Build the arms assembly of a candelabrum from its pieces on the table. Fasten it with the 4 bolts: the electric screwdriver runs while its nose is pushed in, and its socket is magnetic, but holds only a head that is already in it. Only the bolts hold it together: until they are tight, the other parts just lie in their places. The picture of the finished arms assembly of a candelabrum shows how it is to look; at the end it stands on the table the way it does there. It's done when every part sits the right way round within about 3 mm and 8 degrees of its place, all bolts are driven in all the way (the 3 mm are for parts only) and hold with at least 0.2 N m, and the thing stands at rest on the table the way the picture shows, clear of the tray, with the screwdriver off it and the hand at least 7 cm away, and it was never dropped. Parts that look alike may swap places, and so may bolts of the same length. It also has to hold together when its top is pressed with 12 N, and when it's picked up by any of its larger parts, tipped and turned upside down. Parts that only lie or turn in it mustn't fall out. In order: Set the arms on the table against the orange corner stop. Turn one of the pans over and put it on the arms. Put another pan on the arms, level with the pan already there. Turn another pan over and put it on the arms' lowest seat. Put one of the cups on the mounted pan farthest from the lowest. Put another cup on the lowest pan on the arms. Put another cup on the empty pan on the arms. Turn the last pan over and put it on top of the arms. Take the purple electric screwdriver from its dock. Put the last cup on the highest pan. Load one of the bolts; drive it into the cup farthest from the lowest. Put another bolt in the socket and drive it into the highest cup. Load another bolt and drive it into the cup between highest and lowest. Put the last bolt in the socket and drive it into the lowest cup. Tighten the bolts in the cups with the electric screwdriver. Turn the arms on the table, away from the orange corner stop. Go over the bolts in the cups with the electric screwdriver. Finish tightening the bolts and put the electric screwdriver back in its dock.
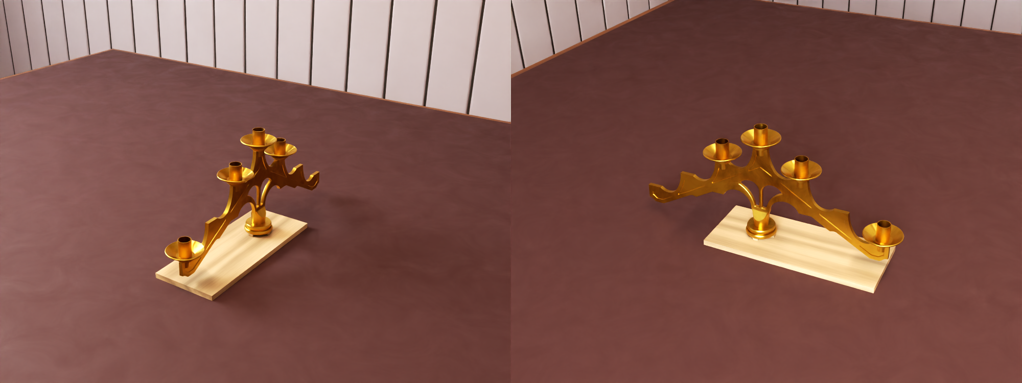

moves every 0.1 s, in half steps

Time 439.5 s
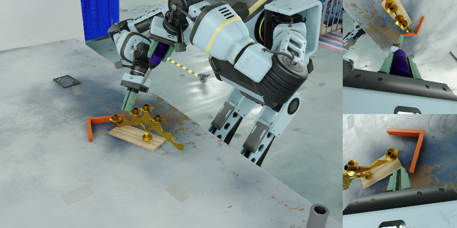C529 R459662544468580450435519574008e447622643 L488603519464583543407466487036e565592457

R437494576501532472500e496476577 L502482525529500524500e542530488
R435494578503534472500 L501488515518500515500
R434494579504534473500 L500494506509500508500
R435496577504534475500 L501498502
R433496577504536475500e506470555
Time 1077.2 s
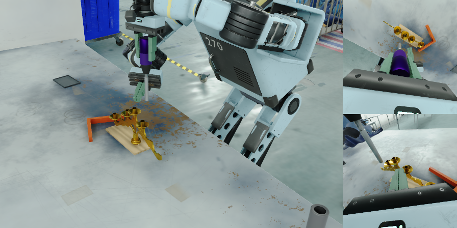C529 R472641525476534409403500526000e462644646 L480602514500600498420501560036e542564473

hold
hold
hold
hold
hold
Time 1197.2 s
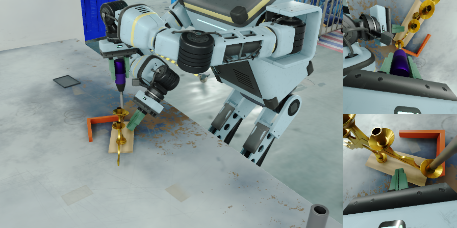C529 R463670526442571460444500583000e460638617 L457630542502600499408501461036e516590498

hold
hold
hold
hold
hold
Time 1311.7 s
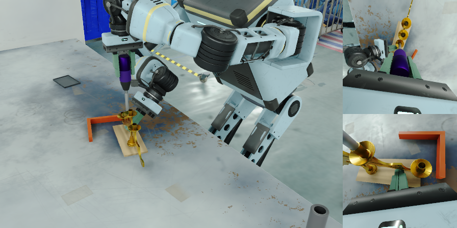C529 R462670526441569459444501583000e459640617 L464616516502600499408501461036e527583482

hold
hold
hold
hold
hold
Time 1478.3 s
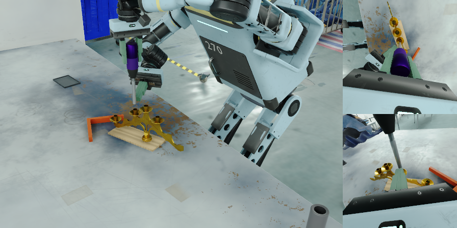C529 R472640526476534409403500526000e458643645 L469607521501600499408501460036e536552486

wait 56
L500500500
L501504497
L503508495
L502512493
L503512495
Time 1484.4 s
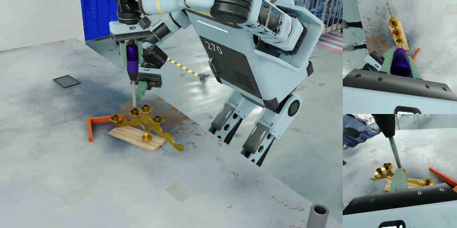C529 R472640526476534409403500526000e458643645 L469609520501600499408501460036e537553485

L503510497e503500497
L502506499
hold
L500498500
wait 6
L499500503
L499502503
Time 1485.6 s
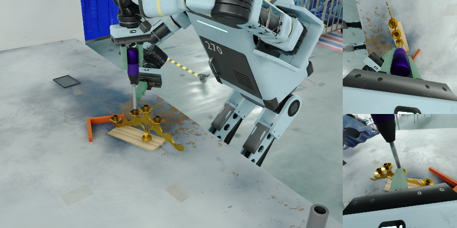C529 R472640526476534409403500526000e458643645 L470611520501600499408501460036e537553484

hold
L500500500
hold
L500500500
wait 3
L500500500
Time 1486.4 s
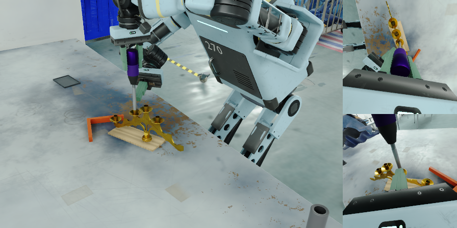C529 R472640526476534409403500526000e458643645 L470612520501600499408501460036e536554484

hold
L500500500
L502500499
hold
L501498502
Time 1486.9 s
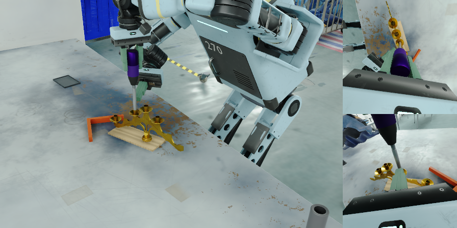C529 R472640526476534409403500526000e458643645 L470612520501600499408501460036e537554484

L499500503
L500500500
hold
hold
L501500502
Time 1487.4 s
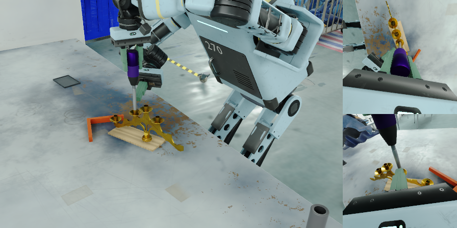C529 R472640526476534409403500526000e458643645 L470613520501600499408501460036e536554484

hold
L500500500
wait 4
L500498500
L500500500
L500504500
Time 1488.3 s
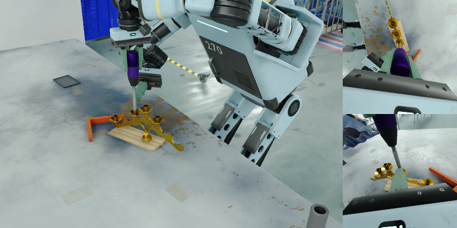C529 R472640526476534409403500526000e458643645 L470613520501600499408501460036e536554484

L500508500
L500510500
L500510500
L500506500
hold
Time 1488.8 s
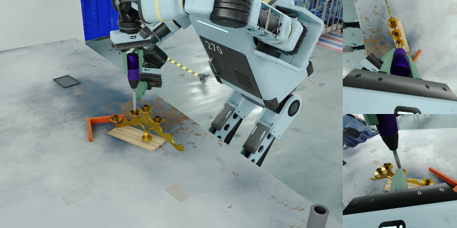C529 R472640526476534409403500526000e458643645 L470615520502600499408501460036e536555484

hold
L500504500
hold
hold
Le490558476
hold
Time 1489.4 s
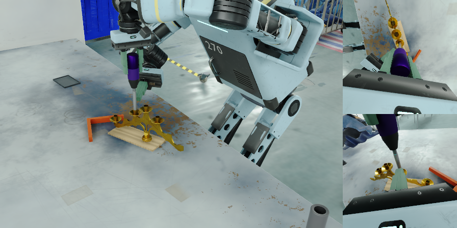C529 R472640526476534409403500526000e458643645 L470615520502600499408501460036e535560482

hold
hold
hold
hold
hold
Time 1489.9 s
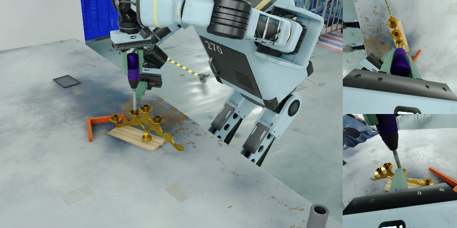C529 R472640526476534409403500526000e458643645 L470615520501600499408501460036e535563481

hold
hold
hold
hold
hold
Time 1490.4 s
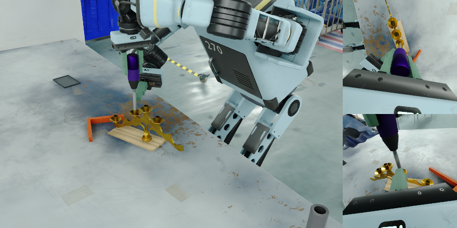C529 R472640526476534409403500526000e458643645 L470616520502600499408501460036e535563481

hold
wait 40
L500498500
L500500500
L500508500
L500510500
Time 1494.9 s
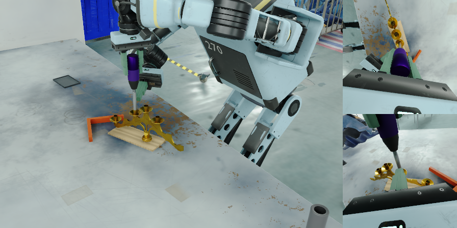C529 R472640526476534409403500526000e458643645 L470616520501600499408501460036e534563481

L500502500
L500494500
hold
L500496500
hold
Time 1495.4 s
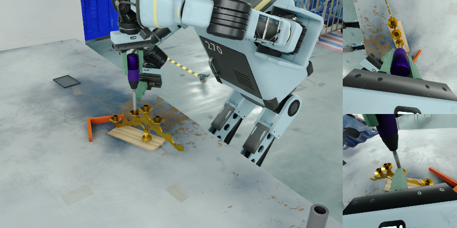C529 R472640526476534409403500526000e458643645 L470616520501600499408501460036e535563481

hold
Le490546489
Re500502500
Le499514496
hold
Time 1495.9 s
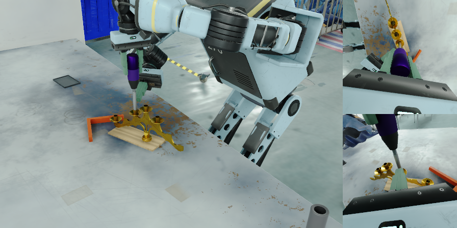C529 R472640526476534409403500526000e458643645 L470615520501600499408501460036e533569479

hold
L500502500500500500500
hold
hold
hold
hold
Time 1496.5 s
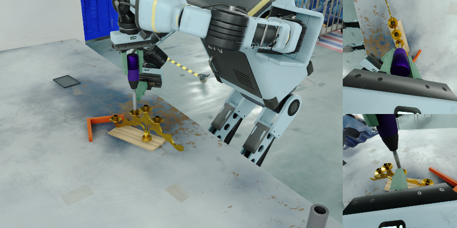C529 R472640526476534409403500526000e458643645 L470616520502600499408501460036e533569479

hold
hold
hold
hold
hold
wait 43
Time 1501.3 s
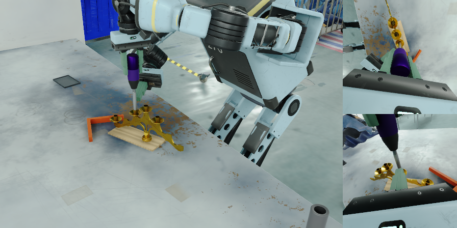C529 R472640526476534409403500526000e458643645 L470616520502600499408501460036e533569479

hold
hold
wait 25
L500498500
L500500500
L500504500
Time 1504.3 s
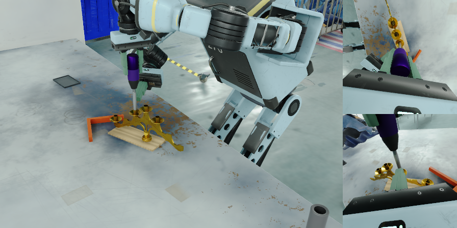C529 R472640526476534409403500526000e458643645 L470616520501600499408501460036e533569479

L500512500
L500516500
L500506500
L500496500
hold
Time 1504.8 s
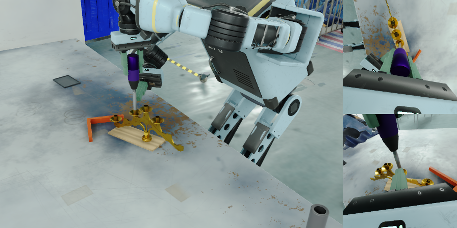C529 R472640526476534409403500526000e458643645 L470616520501600499408501460036e533569479

hold
hold
hold
Le491542497
hold
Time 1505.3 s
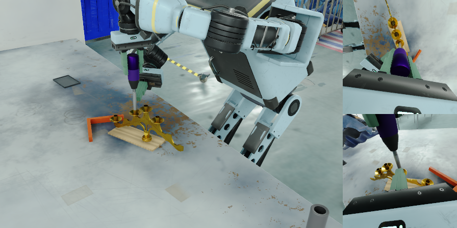C529 R472640526476534409403500526000e458643645 L470616520501600499408501461036e532572479

hold
hold
hold
hold
hold
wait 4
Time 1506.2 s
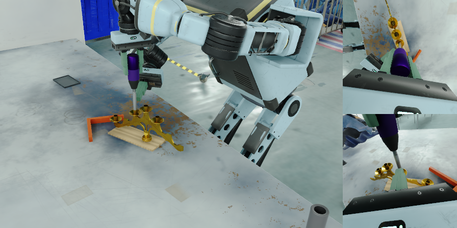C529 R472640526476534409403500526000e458644645 L470616520501600499408501461036e532574479

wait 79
L500500500
L500504500
L500512500
hold
L500500500
L500496500
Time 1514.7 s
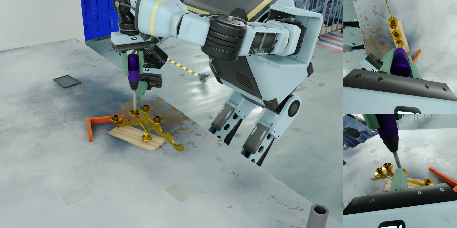C529 R472640526476534409403500526000e458644645 L470616520501600499408501460036e532574479

L500498500
hold
hold
hold
Le492538501
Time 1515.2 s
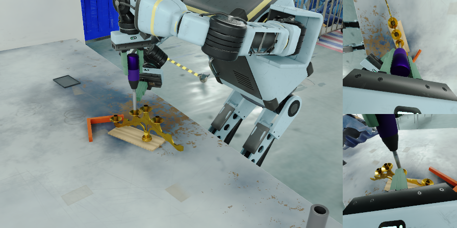C529 R472640526476534409403500526000e458644645 L470616520501600499408501460036e532574479

Re501496502
Le497514499
Re506490506
L500504500
hold
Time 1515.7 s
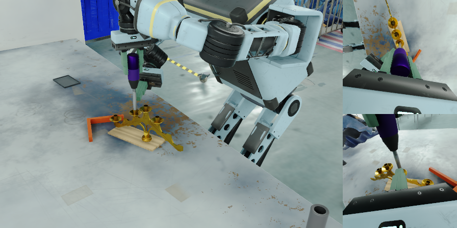C529 R472640526476534409403500526000e458643645 L470616520501600499408501461036e531578479

hold
hold
hold
hold
hold
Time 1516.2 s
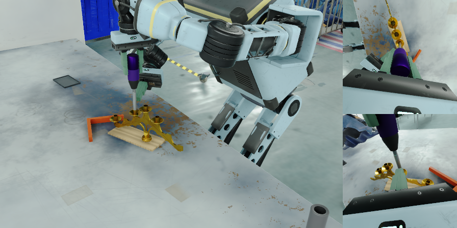C529 R472640526476534409403500526000e458643645 L470616520501600499408501461036e531578479

hold
hold
hold
hold
hold
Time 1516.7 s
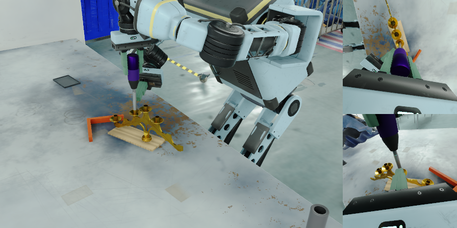C529 R472640526476534409403500526000e458643645 L470616520501600499408501461036e531578479

hold
hold
hold
hold
hold
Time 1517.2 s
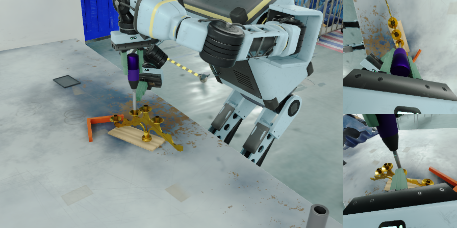C529 R472640526476534409403500526000e458643645 L470616520501600499408501461036e531578479

hold
hold
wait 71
L500508500
L500516500
L500510500
